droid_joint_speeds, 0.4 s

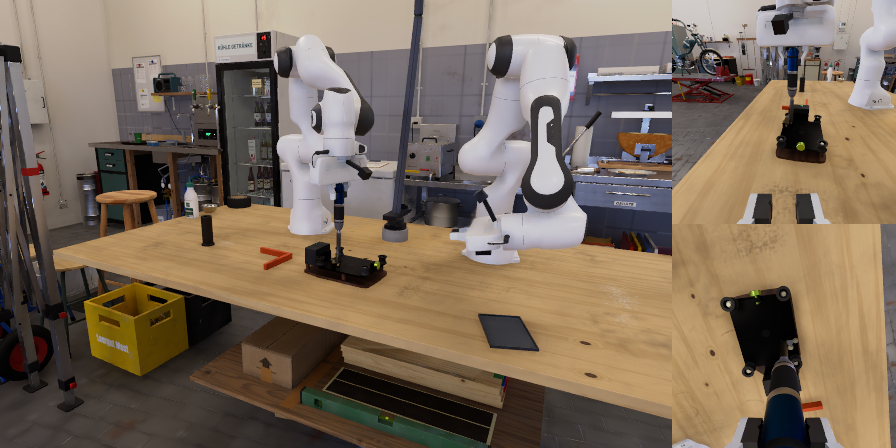R joints -2 4 43 128 -4 48 -31, 460 -6 1010, 0 1 -100, 97 -26 0, 30. L joints -28 15 5 143 69 88 21, 456 324 937, 9 -98 -15, -100 -9 0, 16. Camera 1516 540 1229, -86 -45 -25, -47 88 0

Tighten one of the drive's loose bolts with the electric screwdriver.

[0.00, 0.00, 0.00, 0.01, 0.00, -0.01, 0.00, 1.00, 0.00, 0.00, 0.00, 0.00, 0.00, 0.00, 0.00, 0.80]
